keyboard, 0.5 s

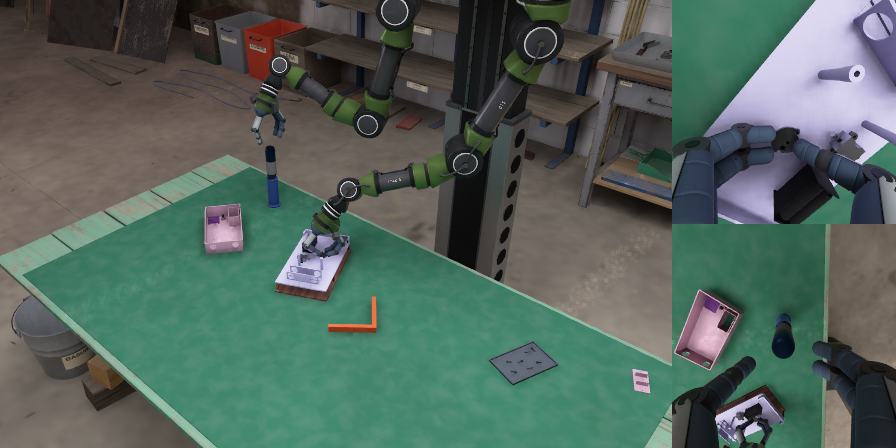R -240 960 2008, 0 100 0, 67 0 74, 61, tips 0 -40 145, 12 39 146, -12 38 147. L -55 1192 1637, -9 99 -5, -93 -10 -36, 16, tips 0 17 128, 12 -16 130, -12 -16 130. Base. Camera 1231, -1 55 84, 100 1 0

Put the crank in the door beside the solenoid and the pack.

L> a1 r1 i2 l4 x15
